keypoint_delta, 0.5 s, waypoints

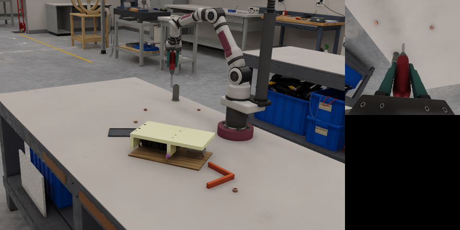R 14 456 2207, -4 94 33, -100 0 -10, 33. Camera 699, 1 32 95, 100 -4 0

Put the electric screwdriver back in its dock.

R526500635467499501533499507
